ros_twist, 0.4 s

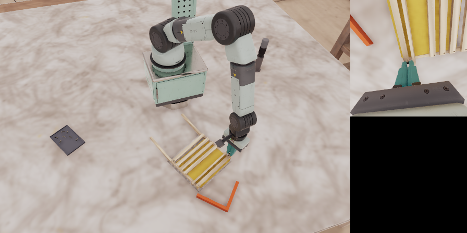R 432 118 60, -1 -2 -100, -90 -43 1, 6. Camera 901 -280 1010, -59 19 -78, 30 95 0

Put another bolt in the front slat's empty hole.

twist: {linear: {x: 0.000, y: -0.001, z: -0.007}, angular: {x: 0.00, y: 0.00, z: 0.00}}
gripper: {position: 0.005}
